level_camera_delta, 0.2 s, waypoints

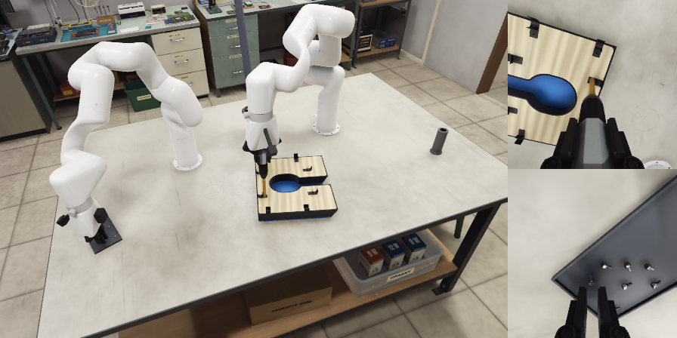R -562 881 741, 5 100 0, 5 0 100, 11. L -10 698 903, 0 100 -2, -95 -1 -32, 29. Camera 923, -4 64 77, 100 6 0

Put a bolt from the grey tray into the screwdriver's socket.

R500500500 L501505501501500499471
